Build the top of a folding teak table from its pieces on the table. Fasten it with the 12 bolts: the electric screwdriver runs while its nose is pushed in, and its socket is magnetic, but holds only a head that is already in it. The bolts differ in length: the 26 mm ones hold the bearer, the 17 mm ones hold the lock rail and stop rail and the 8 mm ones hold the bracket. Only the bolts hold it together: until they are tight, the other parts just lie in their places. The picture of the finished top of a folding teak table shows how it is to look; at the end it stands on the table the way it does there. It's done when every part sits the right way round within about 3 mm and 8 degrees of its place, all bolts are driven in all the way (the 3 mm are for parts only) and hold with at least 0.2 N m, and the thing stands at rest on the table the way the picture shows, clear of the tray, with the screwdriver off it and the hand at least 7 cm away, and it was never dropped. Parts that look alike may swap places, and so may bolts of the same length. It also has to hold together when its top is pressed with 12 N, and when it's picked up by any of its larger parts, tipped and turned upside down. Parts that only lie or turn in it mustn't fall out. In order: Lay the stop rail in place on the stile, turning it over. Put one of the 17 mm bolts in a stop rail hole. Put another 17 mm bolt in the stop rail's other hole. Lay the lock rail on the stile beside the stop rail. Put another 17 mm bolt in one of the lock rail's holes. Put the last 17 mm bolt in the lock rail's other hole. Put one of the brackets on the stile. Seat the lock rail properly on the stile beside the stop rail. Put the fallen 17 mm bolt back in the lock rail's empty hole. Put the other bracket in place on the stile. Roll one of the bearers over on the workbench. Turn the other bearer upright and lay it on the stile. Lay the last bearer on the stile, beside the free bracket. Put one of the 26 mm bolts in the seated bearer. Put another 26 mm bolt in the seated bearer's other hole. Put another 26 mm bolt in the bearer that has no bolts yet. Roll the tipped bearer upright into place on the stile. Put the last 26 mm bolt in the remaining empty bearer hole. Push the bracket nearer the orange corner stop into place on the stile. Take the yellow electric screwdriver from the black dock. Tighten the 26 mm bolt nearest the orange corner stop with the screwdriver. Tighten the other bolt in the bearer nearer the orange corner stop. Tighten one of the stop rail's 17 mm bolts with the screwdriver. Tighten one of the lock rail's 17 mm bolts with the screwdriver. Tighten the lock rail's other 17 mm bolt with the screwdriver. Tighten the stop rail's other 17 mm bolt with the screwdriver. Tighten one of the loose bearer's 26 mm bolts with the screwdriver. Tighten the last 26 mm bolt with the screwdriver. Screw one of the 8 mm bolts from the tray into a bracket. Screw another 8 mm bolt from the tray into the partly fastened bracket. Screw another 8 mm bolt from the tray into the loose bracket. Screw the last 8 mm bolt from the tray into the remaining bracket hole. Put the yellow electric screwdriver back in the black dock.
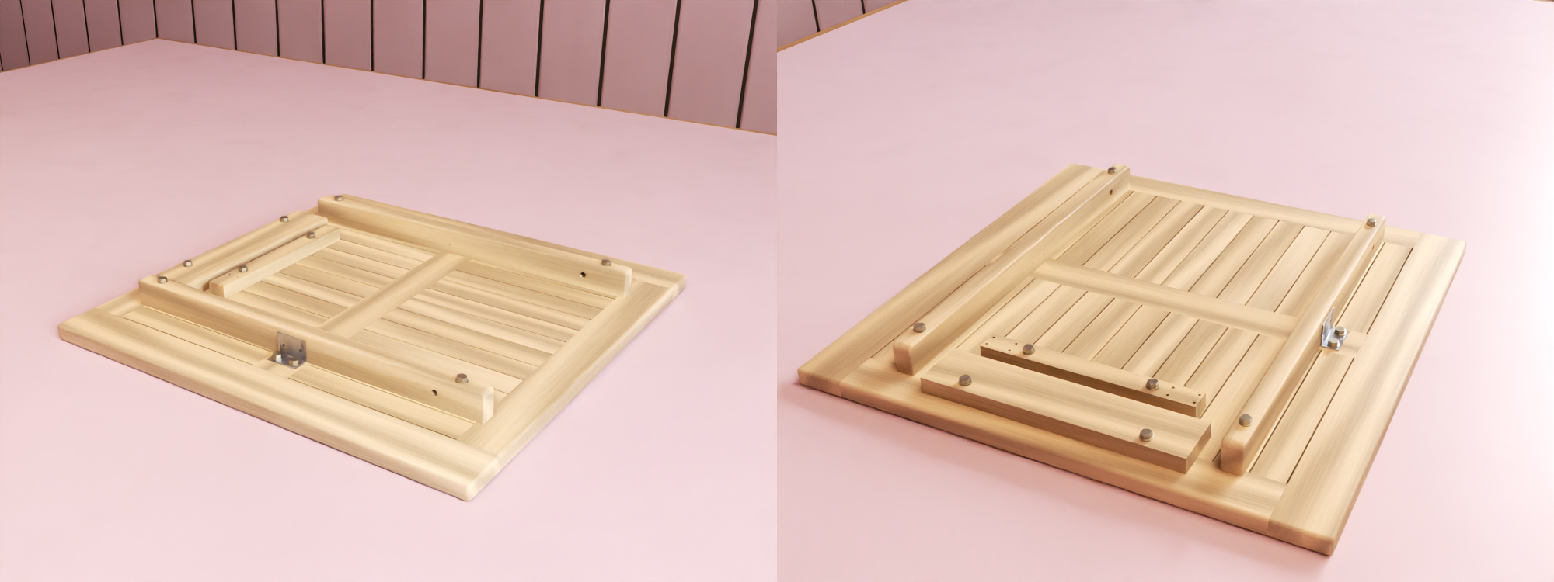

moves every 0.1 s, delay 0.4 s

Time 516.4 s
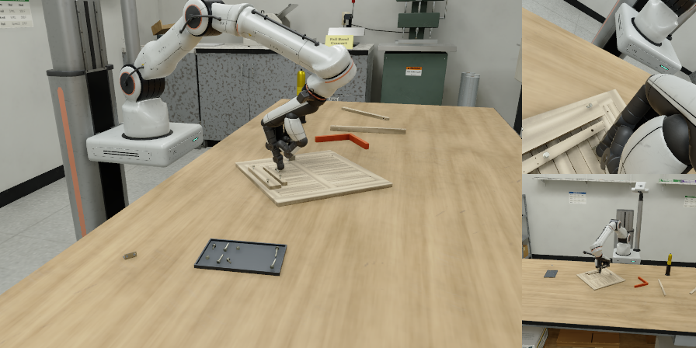C520 R510594526500600500421500561000t530563614i525566676m509562606r486557594l469556585e460502569

hold
hold
hold
hold
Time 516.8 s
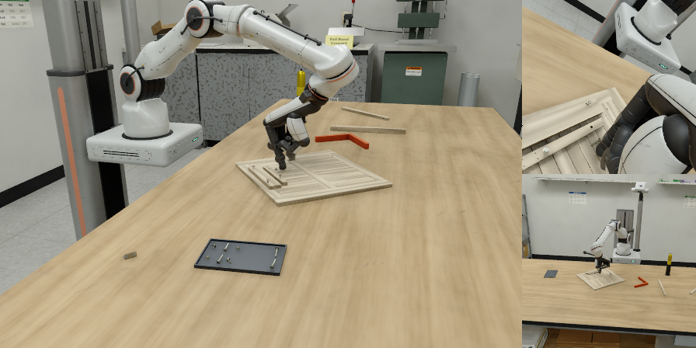C520 R512594526500600500421500561000t530563614i525566676m509562606r486557594l469556585e461503569

R499497501
R498494501
R501490504
R507487510
R510485514
R510486515
R510486514
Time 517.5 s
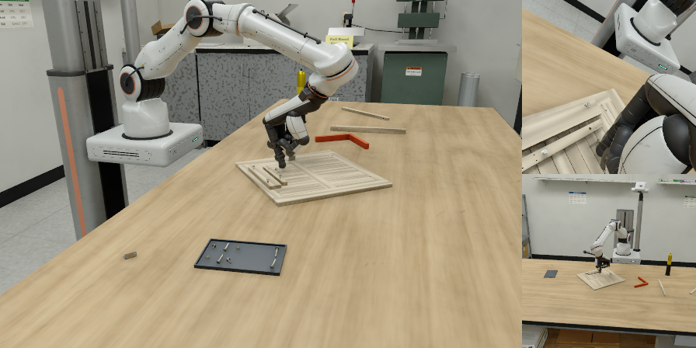C520 R511593527500600500421500561000t530563614i525566676m509562606r486557594l469556585e460502569

R510487514
R507491510
R503495504
hold
